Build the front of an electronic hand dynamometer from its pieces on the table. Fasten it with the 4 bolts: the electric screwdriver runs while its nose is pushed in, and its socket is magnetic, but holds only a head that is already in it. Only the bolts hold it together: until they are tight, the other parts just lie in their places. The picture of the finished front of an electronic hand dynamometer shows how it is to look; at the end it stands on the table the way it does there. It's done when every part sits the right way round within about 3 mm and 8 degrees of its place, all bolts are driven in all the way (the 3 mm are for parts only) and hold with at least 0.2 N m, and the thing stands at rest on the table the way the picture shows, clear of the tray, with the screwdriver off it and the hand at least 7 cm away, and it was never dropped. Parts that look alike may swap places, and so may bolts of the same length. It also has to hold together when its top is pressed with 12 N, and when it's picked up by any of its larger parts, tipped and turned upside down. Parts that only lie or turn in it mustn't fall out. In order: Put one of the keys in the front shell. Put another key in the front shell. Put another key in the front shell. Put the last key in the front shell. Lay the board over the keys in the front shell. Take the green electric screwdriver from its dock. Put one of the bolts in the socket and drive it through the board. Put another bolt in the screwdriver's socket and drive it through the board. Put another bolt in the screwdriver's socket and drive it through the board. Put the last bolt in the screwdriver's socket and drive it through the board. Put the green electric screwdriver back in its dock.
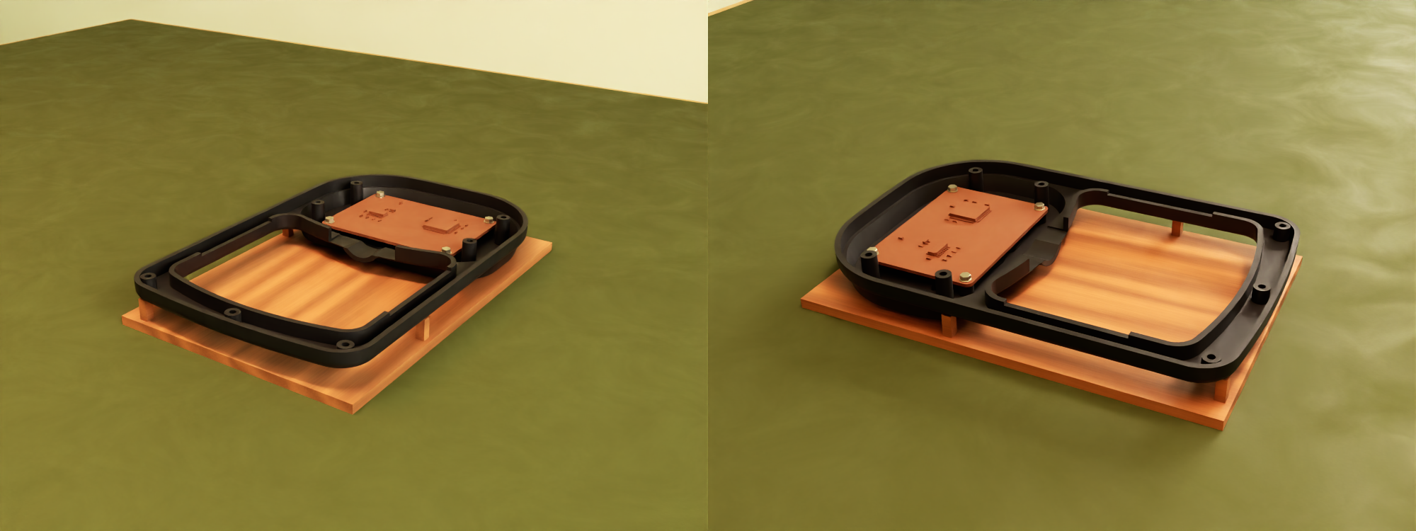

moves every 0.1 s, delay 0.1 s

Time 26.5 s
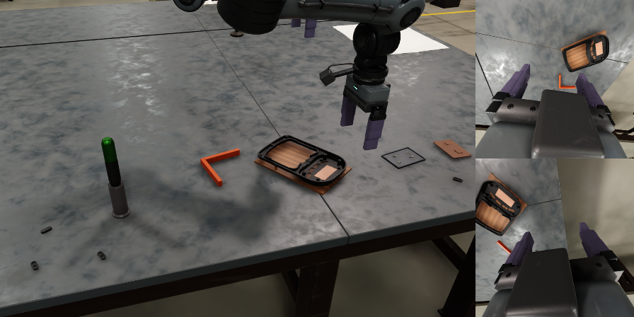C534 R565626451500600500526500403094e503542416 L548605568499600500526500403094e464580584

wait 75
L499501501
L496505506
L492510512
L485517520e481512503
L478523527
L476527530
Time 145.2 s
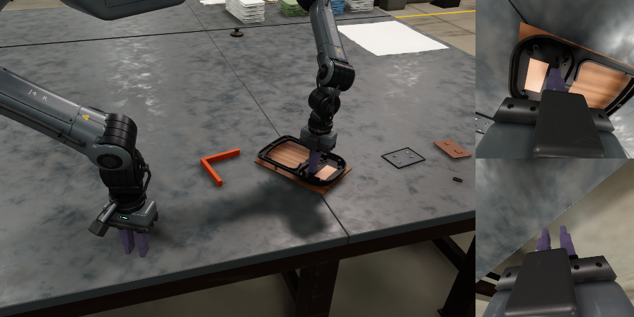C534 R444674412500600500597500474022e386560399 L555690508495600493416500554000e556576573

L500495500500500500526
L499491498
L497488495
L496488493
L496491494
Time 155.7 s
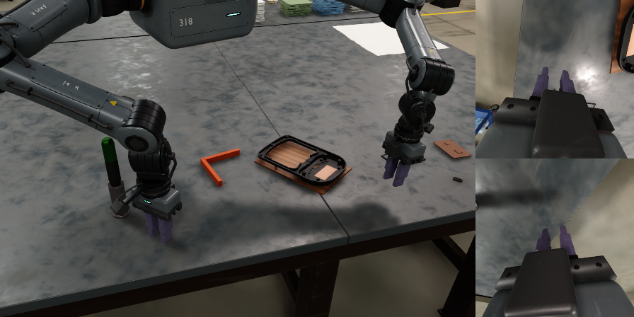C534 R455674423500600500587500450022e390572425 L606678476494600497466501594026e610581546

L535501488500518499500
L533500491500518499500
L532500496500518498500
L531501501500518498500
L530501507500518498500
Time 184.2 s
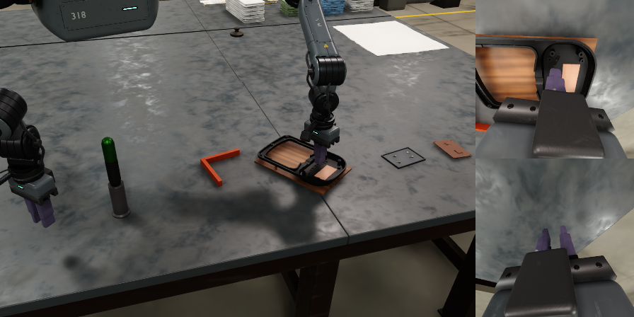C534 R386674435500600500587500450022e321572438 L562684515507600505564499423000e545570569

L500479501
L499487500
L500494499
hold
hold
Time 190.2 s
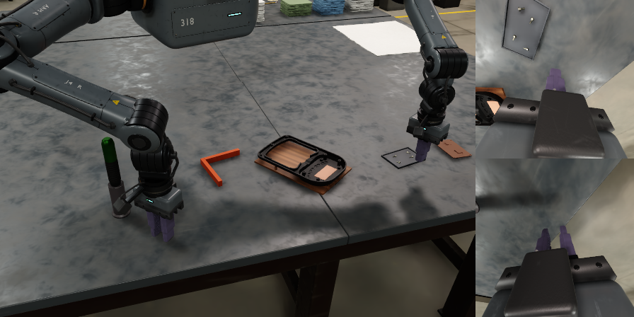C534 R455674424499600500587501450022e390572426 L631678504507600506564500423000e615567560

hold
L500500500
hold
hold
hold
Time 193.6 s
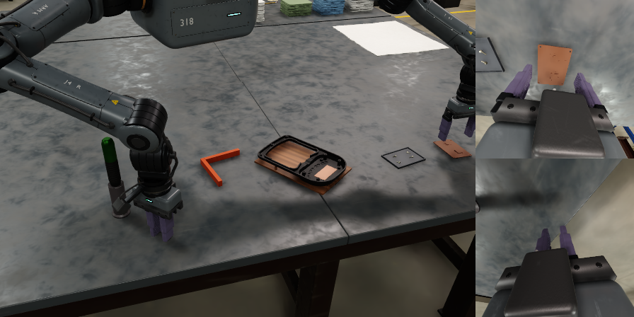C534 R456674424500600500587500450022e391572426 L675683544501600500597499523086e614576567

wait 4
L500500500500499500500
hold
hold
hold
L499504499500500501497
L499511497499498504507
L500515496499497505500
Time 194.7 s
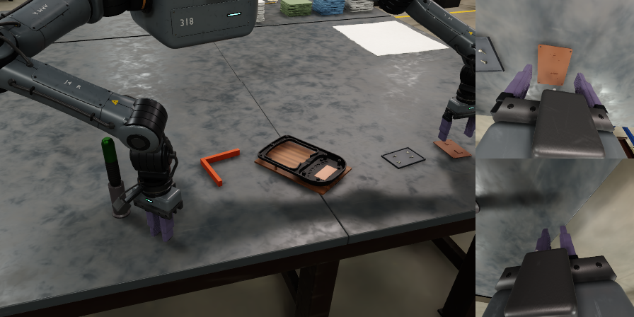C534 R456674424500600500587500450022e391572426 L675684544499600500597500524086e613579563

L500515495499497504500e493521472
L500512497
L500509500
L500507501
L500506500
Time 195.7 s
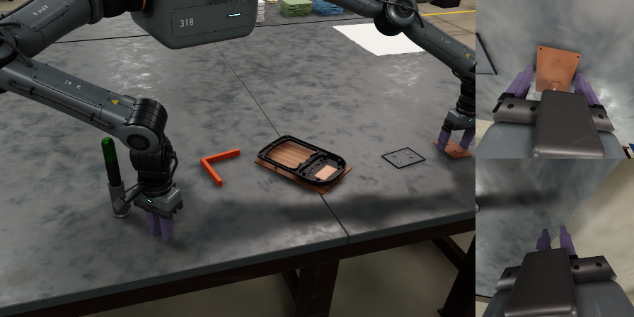C534 R456674424500600500587500450022e391572426 L675693542495600499596506527083e610589553

hold
hold
L500501500500500501495
hold
hold
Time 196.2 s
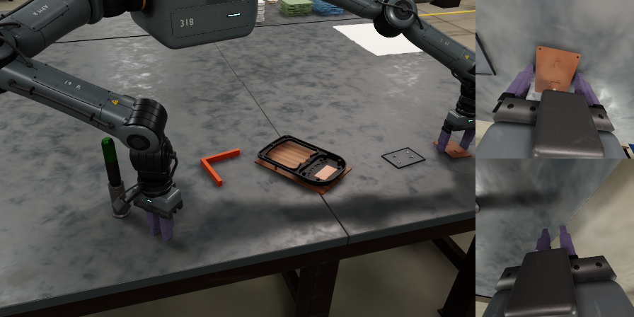C534 R456674424500600500587500450022e391572426 L675693542494600499596506528083e609589552

L499501500500500500495
hold
L499501500500500500495
hold
L499501500500500501495
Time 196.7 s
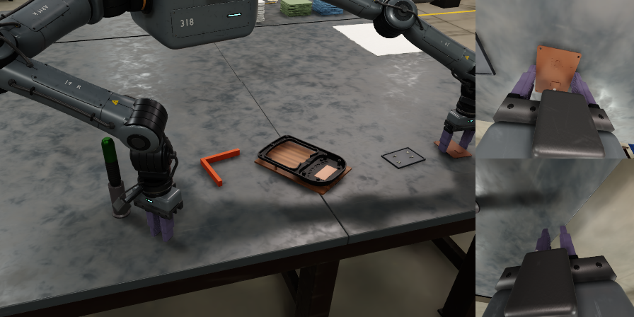C534 R456674424500600500587500450022e391572426 L675693542495600499596505528072e609589552

hold
L498501500500500500495
hold
hold
L499501500
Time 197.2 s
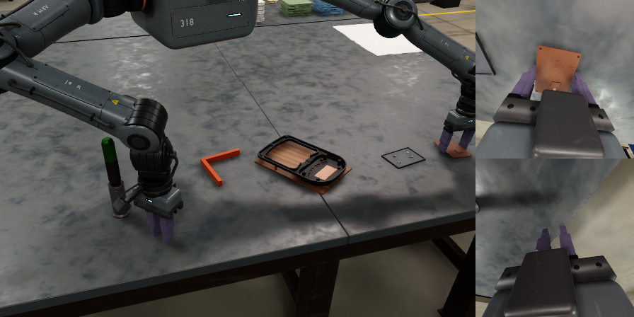C534 R456674424500600500587500450022e391572426 L675693542495600499596505528071e609589552

hold
hold
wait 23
L499497500
L499489501
L499477500
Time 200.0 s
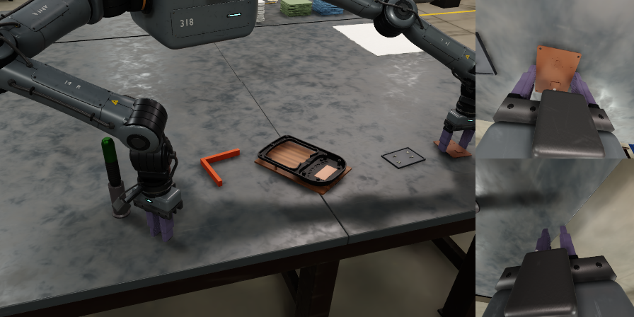C534 R456674424500600500587500450022e391572426 L675692542494600499596506528071e610587554

L498464497500501500500
L489463489500504501500
L476476478500507501500
L466489470500510501500
L463495467500511500500
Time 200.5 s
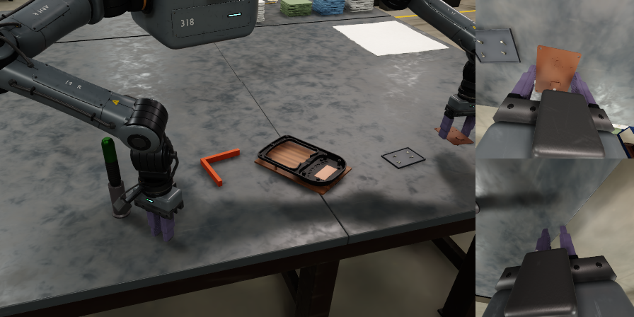C534 R456674424500600500587500450022e391572426 L666677534494600500598506518071e615571569

L464497466499511500500
L465498466499510501500
L464498466500511501500
L464497465500511501500
L464497466500511500500
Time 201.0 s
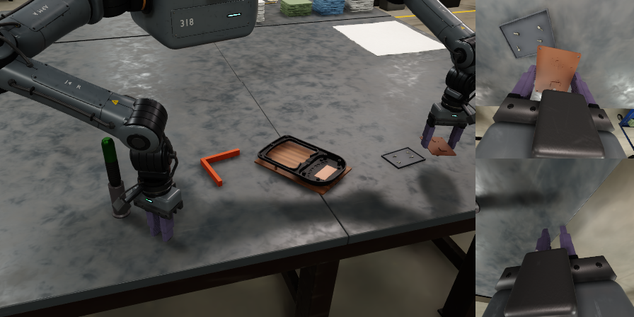C534 R456674424500600500587500450022e391572426 L645676515494600500600506497071e615570569

L463497469500511500500
L459498473500511501500
L455498479500511501500
L453499485500512500500
L452499491500512500500e500498496
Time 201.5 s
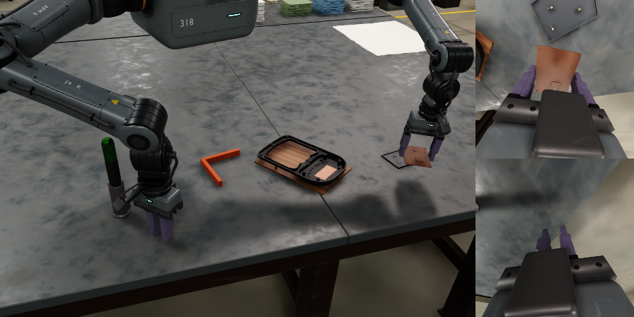C534 R456674424500600500587500450022e391572426 L622675502495600502597506475071e615570564

L452499497500511501500
L453499501500511501500
L452500505500511501500
L452499506500511501500
L452500506500511500500
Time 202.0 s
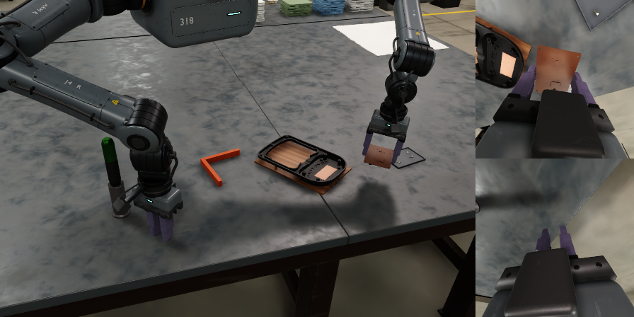C534 R456674424500600500587500450022e391571426 L595674503494600503589506455071e615570564

L452501507500511500500
L452501507500511501500e499504486
L452500506500511501500
L456503505500510500500
L463511505501508500500
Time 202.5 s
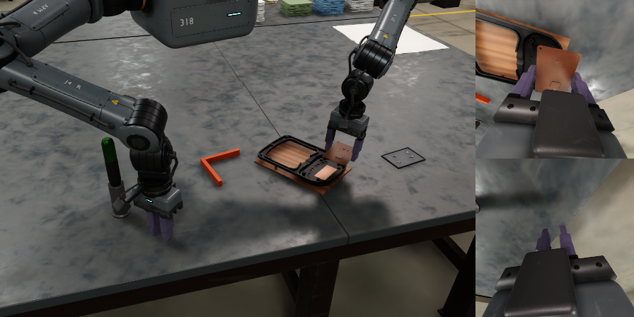C534 R456674424500600500587500450022e391572426 L569675507495600504578506438071e614574556

L475518504501505501500
L489520502
L498516502
hold
L500501500
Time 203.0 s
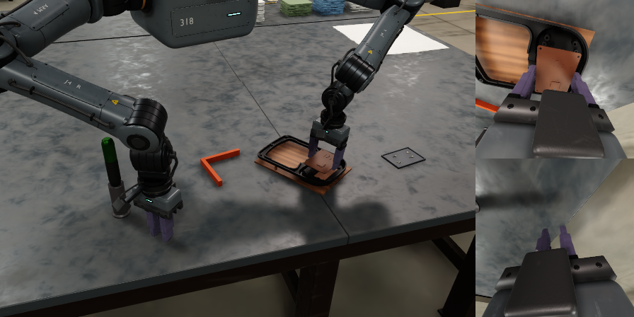C534 R456674424500600500587500450022e391572426 L562683509495600505575507434071e612579551

hold
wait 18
L500503500
L499507500
L499509501
L500509501
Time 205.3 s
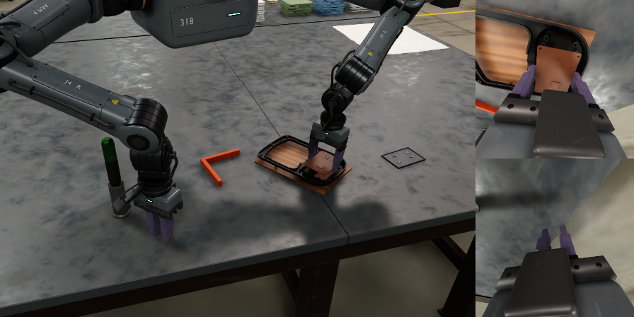C534 R456674424500600500587500450022e391572426 L562685509495600505575507434071e612581551

L500507500
L500505500
L500503500
L500503500
L500503500
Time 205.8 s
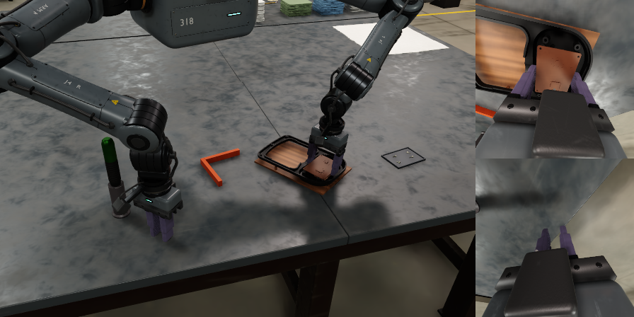C534 R456674424500600500587500450022e391572426 L562688509495600505575507434071e611582551

L500502500
L500501500
hold
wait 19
L500499500500501500500
hold
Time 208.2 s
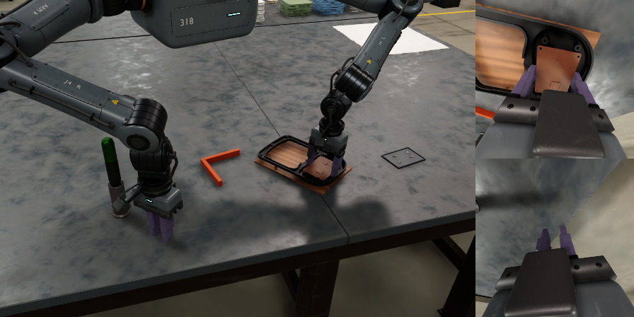C534 R456674424500600500587500450022e391572426 L562689509495600505575507434071e611582551

L500500500
L500501500
L500501500
hold
hold
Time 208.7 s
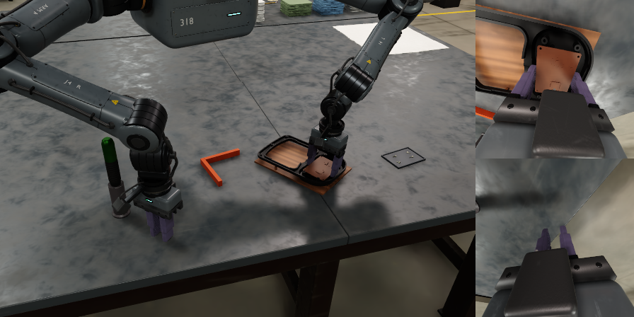C534 R456674424500600500587500450022e391572426 L562689509495600505575507434071e611583551

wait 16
L500500500500500500514
L500500500500500500505
hold
hold
hold
hold
hold
hold
hold
hold
hold
L500497500
L500494500
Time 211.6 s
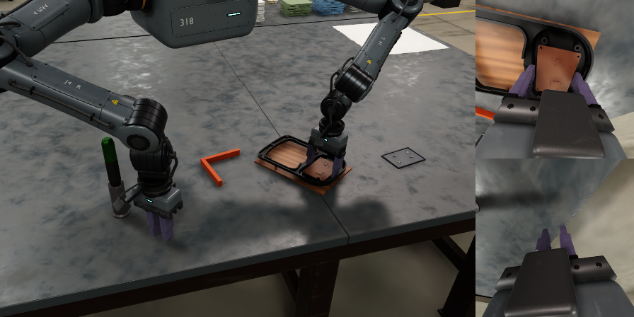C534 R456674424500600500587500450022e391572426 L562689509495600505575507434076e611582551

L501488500
L501484500
L501485500
L500488500
L500493500
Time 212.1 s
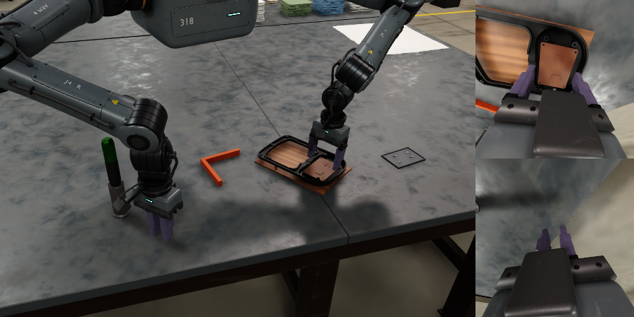C534 R456674424500600500587500450022e391572426 L563682509495600505575507434076e612579552

hold
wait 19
L500501500500500500470
L499504500499500499500e500500497
L499508500498500497500
L499511500497500496500
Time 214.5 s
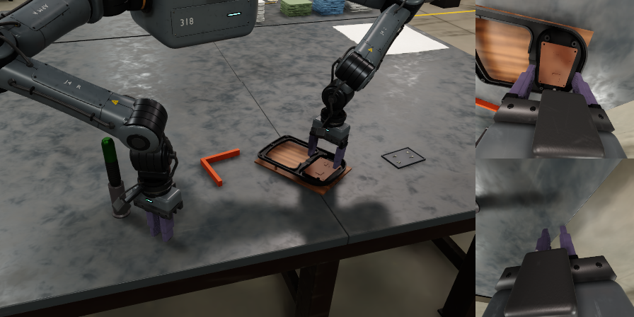C534 R456674424500600500587500450022e391572426 L562682509496600504575506434076e612579551

L499512500497500496500
L500509500
L501506500
L500505500499500500500
L499504500
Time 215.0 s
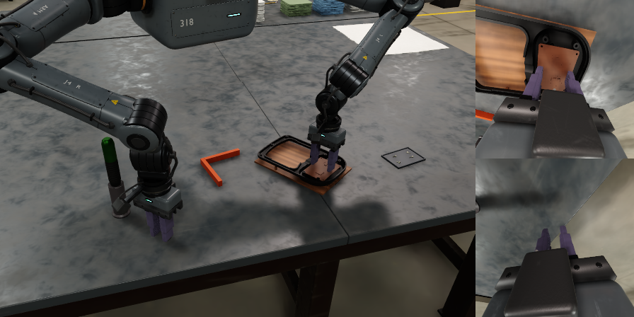C534 R456674424500600500587500450022e391572426 L562687509500600500575500434046e611582551

L500503501
L500502500
L500502500
L500502500
hold
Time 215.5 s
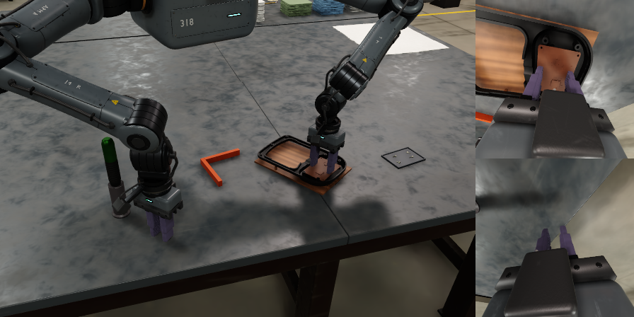C534 R456674424500600500587500450022e391572426 L562689509500600500575500434046e611583551

hold
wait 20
L501500499
L501500499500499500500
hold
hold
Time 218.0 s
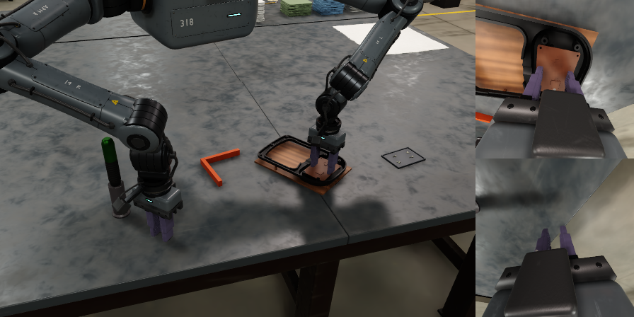C534 R456674424500600500587500450022e391572426 L562689509500600500575500434046e611583551

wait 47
L500501499
hold
hold
hold
hold
hold
hold
hold
hold
hold
hold
hold
hold
hold
hold
hold
hold
hold
hold
hold
hold
hold
hold
L500500500
L500498500
L500494500500499500530
L500489499
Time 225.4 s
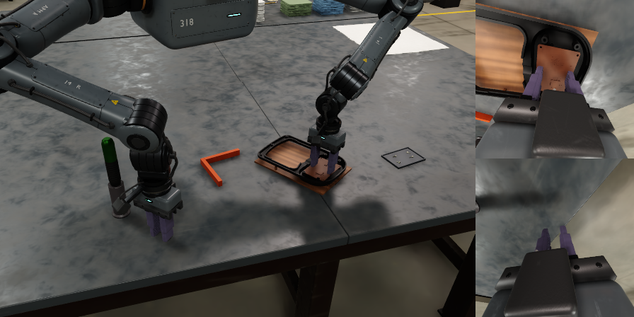C534 R456674424500600500587500450022e391572426 L562688508500600500576500435046e611582551

L500487499
L500486500
L500489500
hold
hold
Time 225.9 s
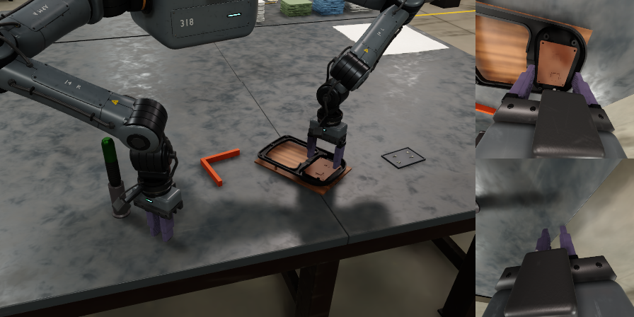C534 R456674424500600500587500450022e391572426 L562682508500600500576500435076e612579552

hold
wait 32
L500498500
L501493499
L505488496
L517487489
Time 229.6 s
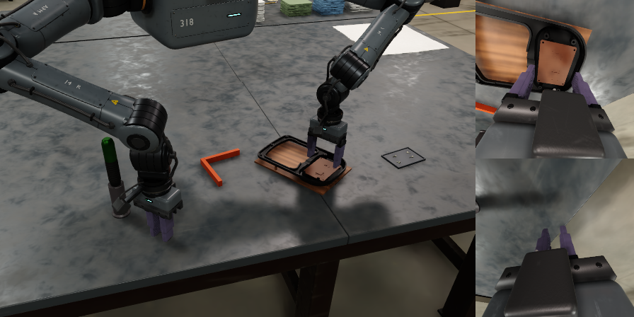C534 R456674424500600500587500450022e391572426 L563680508500600500576500435076e613578552

L529488482
L536491478
L536493478e502488500
L528495483499500499500
L518496489
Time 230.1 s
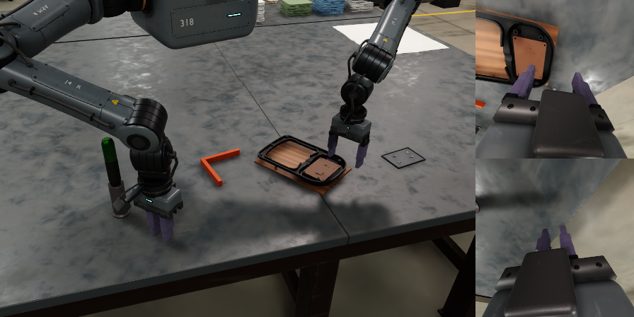C534 R456674424500600500587500450022e391572426 L579675497500600500576500435076e614572553

L508498496
hold
hold
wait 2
R500498500 L500498500
R500492500e500492500 L500492500e500492499
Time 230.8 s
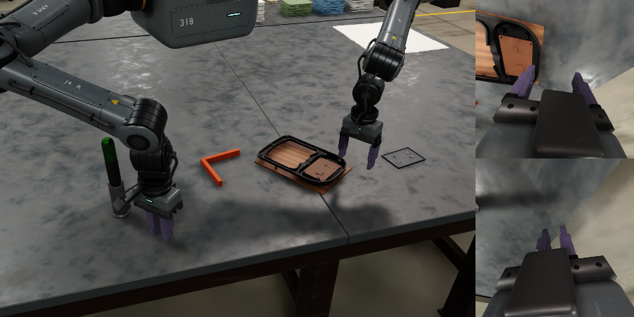C534 R456674424500600500587500450022e391572426 L582674496501600499576499435076e614572553

R500484500e500483500 L500484500e500483499
R500477500e501476500 L500478499e500476499
R500474500e501473500 L500474500e500473499
R500472500e500472500 L500472500e500472500
R500473500e500472501 L500473500e499473500
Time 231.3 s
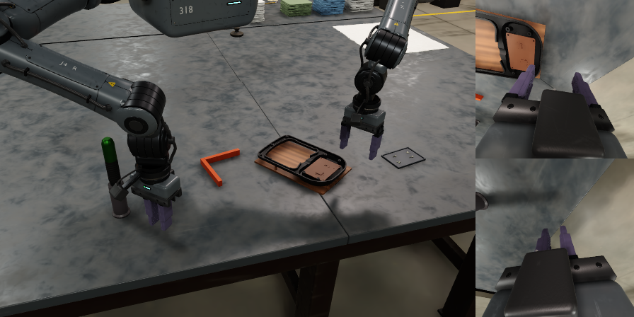C534 R456663424500600500587500450022e390559426 L582662496501600499576499435076e614559553

R500477500e501476501 L500477500e499476500
R500483500 L500483500
R500491500e500491501 L500491500e499491500
hold
hold
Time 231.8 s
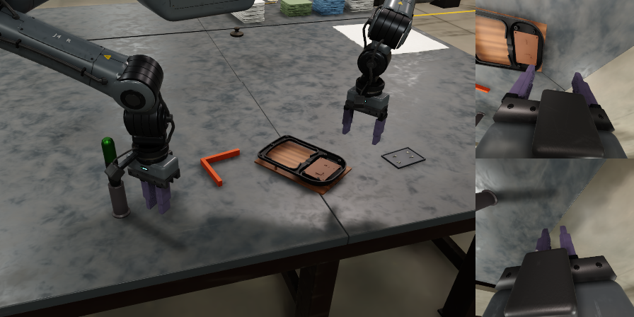C534 R456653424500600500587500450022e391551426 L582653496501600499576499435076e614551553

hold
hold
hold
B500499500
B497495500
L500500500 B492487500
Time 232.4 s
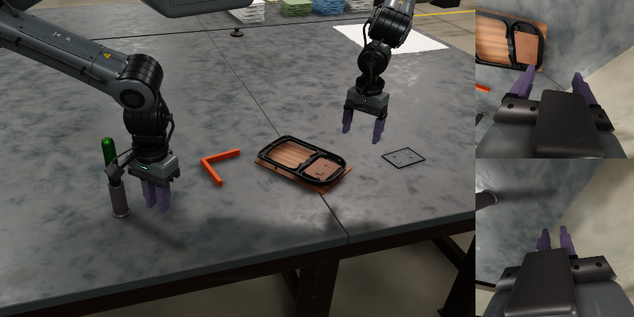C534 R456653424500600500587500450022e390551426 L582653495501600499576499435076e613551553

B487479500
B482471500
B478463501
B474457501
B471451501
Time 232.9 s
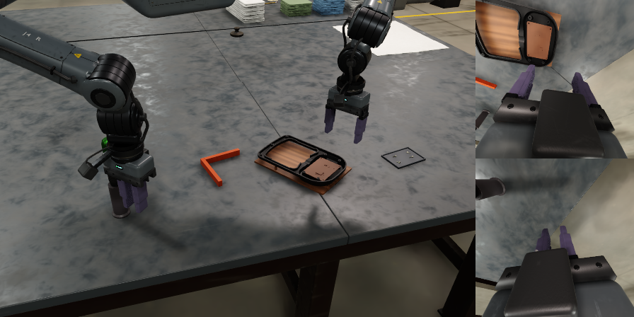C534 R438653424500600500587500450022e370551426 L565653496501600499576499435076e593551554

B468447500
B467445500
B466443501
B466442501
B466443501
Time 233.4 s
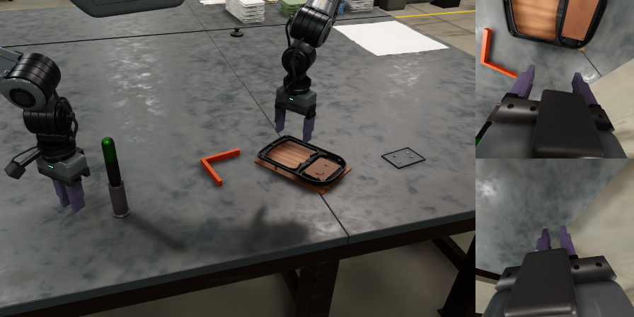C534 R403653425500600500587500450022e334551427 L529653497501600499576499435076e557551555

B467446500
B469449500
B472453501
B475459501
B479466500
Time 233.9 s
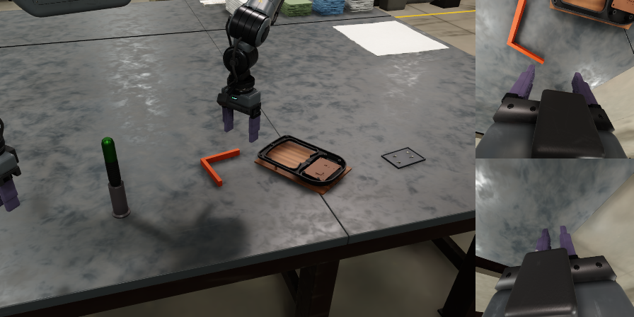C534 R370653426500600500587500451022e302551427 L496653498501600499576499435076e525551556

B484473500
B489480500
B493489500
hold
hold
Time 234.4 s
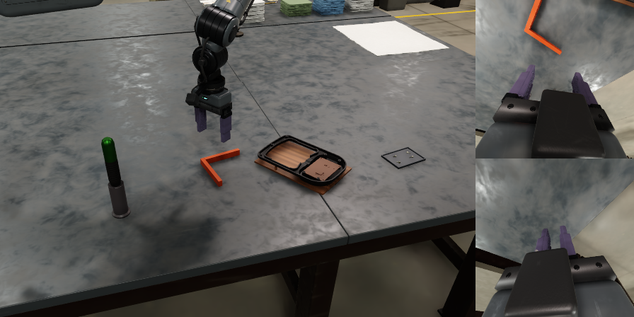C534 R356653426500600500587500451022e292551428 L482653498501600499576499435076e514551556

hold
hold
hold
hold
hold
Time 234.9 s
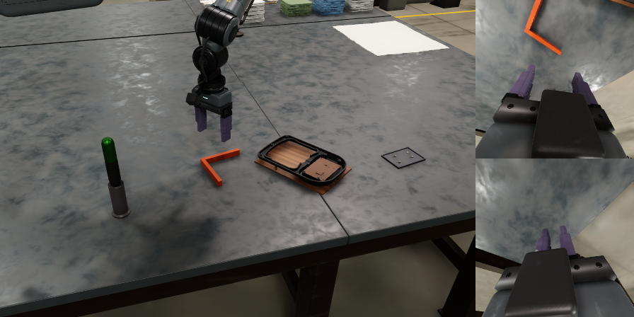C534 R357653426500600500587500451022e292551428 L483653498501600499576499435076e515551556

hold
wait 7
R501499500500500500524
R507495500500498500500
R516490499500496500500
R528483498500493500500
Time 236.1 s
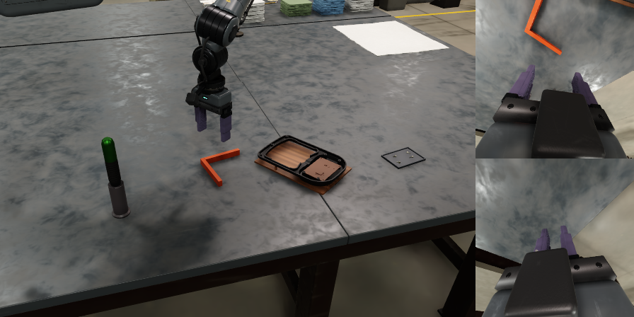C534 R360651426500600500588500453039e295550427 L483653498501600499576499435076e515551556

R537476497500490500500
R542474496500489500500e537486489
R542475496500489500500e541478491
R541474496500489500500e543471493
R543473496500489500500e543468497 Le500499500
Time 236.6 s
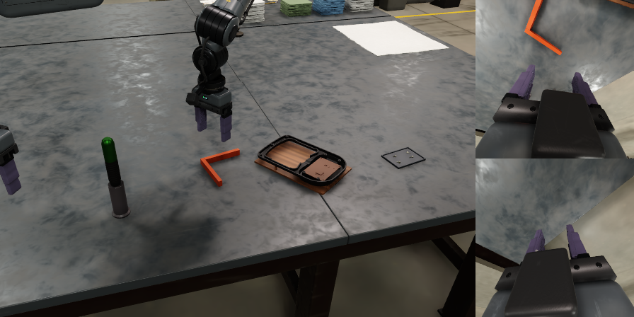C534 R382637424500600500596500472046e315540421 L483653498501600499576499435076e514550556

R541476500500489500500e543470500
R539476507500488500500
R539478516500487500500e537482505
R536485526500487500500e538482508
R531490535500487500500e537481510
